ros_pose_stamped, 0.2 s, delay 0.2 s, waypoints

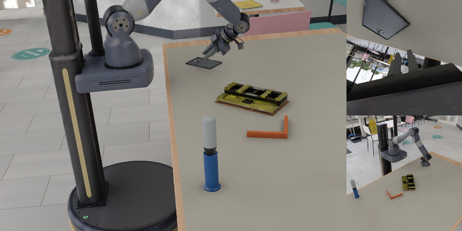R 416 177 77, -67 32 -67, 10 -86 -50, 17. Base. Camera 230 -1797 763, 1 90 -44, 100 -5 -8
pose: {position: {x: 0.4160, y: 0.1772, z: 0.0775}, orientation: {x: -0.903, y: -0.138, z: 0.336, w: 0.227}}
gripper: {position: 0.0171}
base: {forward: 0.0000, left: 0.0000, turn_left: 0.000}

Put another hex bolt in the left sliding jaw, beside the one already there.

pose: {position: {x: 0.4007, y: 0.2613, z: 0.0586}, orientation: {x: -0.904, y: -0.044, z: 0.420, w: 0.065}}
base: {forward: 0.0000, left: 0.0008, turn_left: 0.000}
